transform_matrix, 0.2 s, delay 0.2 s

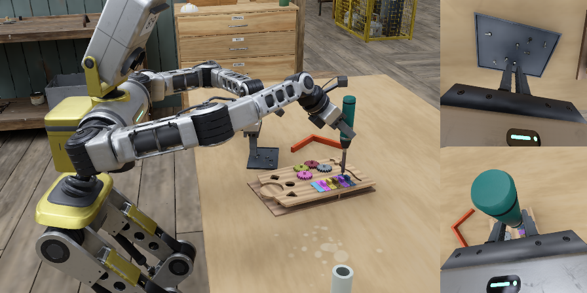R 676 25 174, 66 24 -71, 34 -94 0, 33. L 418 192 28, 1 0 -100, -10 -100 0, 9. Base. Camera 447 -1137 691, -9 90 -43, 100 8 -4
right matrix: 0.666 0.343 0.662 0.676 0.241 -0.939 0.244 0.025 0.706 -0.003 -0.709 0.174; gripper: 0.033
left matrix: 0.995 -0.099 0.006 0.418 -0.099 -0.995 -0.003 0.192 0.006 0.002 -1.000 0.028; gripper: 0.009
base: 0.000 0.000 0.000

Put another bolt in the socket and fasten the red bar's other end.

right matrix: 0.665 0.343 0.663 0.675 0.241 -0.939 0.244 0.026 0.707 -0.003 -0.707 0.173; gripper: 0.001
left matrix: 0.993 -0.117 0.006 0.418 -0.117 -0.993 -0.003 0.193 0.006 0.002 -1.000 0.024; gripper: 0.010
